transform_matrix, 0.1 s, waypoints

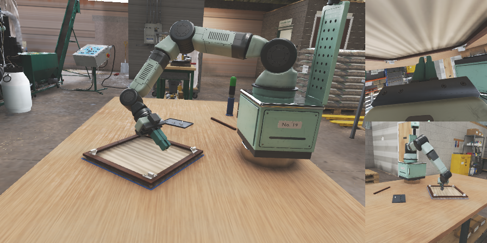R 392 60 56, -61 54 -58, -67 -75 0, 6. Camera 373 879 396, -4 -96 -29, -100 3 5
matrix: 0.431 -0.667 -0.608 0.392 -0.386 -0.745 0.544 0.060 -0.816 0.001 -0.578 0.056; gripper: 0.006

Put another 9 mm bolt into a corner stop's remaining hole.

matrix: 0.508 -0.663 -0.549 0.420 -0.449 -0.748 0.489 0.064 -0.735 -0.002 -0.678 0.063; gripper: 0.000
